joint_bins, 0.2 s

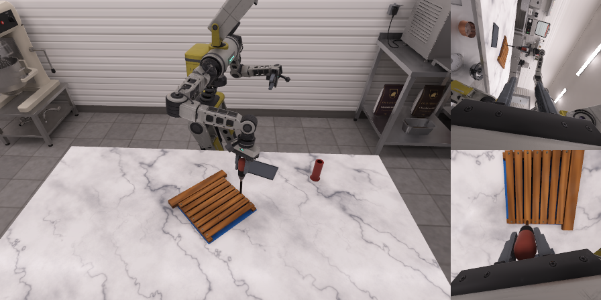R joints 55 94 -62 98 -98 87 116, 328 -549 196, -6 -16 -99, -94 34 0, 32. L joints -10 33 5 115 123 -80 -165, 309 142 238, 0 -100 1, 0 1 100, 40. Torso joints 434. Base. Camera 524 -1324 987, -25 72 -65, 95 32 -1

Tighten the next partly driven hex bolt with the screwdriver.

127 128 126 126 131 123 126 0 128 128 128 128 128 128 128 93 128 128 128 128
